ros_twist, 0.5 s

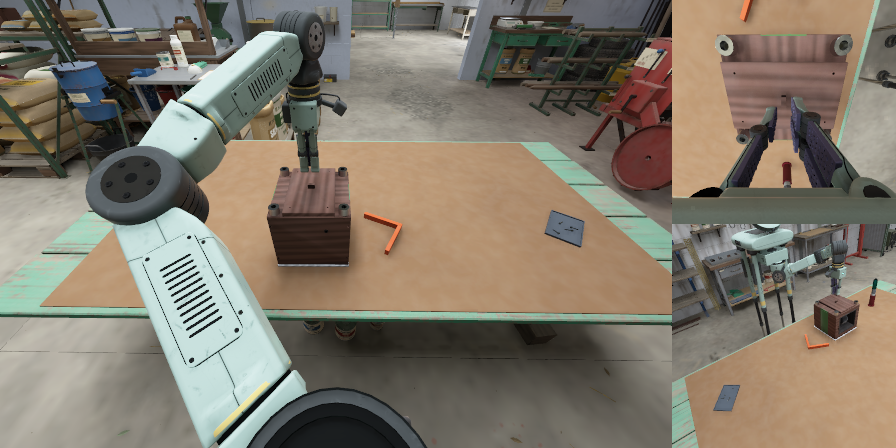R 787 66 275, 0 -1 -100, -100 0 0, 18. Base. Head 0 43. Camera 238 1 582, 73 0 -68, 0 -100 0

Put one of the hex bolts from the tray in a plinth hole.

twist: {linear: {x: 0.000, y: 0.000, z: 0.000}, angular: {x: 0.00, y: 0.00, z: 0.00}}
gripper: {position: 0.018}
cmd_vel: {linear: {x: 0.024, y: -0.065}, angular: {z: 0.000}}
head: {pan: 0.00, tilt: 0.00}
